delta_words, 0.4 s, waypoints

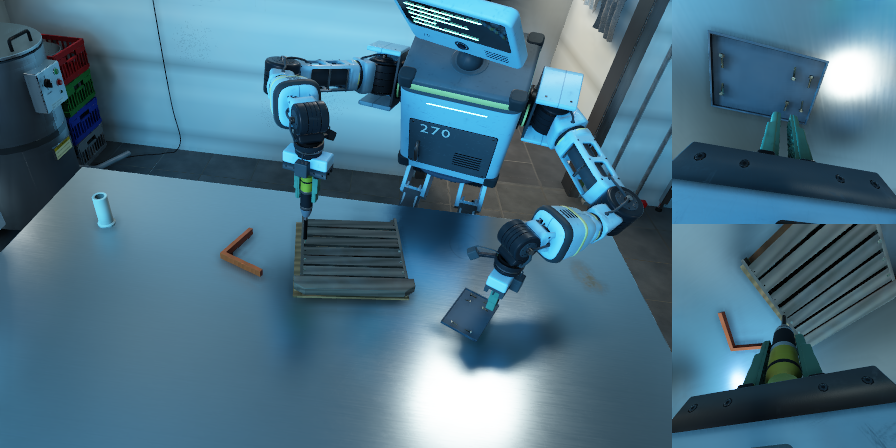R -20 714 999, 0 100 0, 93 0 -36, 32. L 456 898 840, -1 100 0, 59 0 81, 11. Base. Camera 937, 5 63 78, 100 -7 0

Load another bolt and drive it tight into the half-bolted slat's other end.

R right 1 down 14 tipaway 0 close 18 L left 2 down 10 away 2 tipaway 0 B500500500
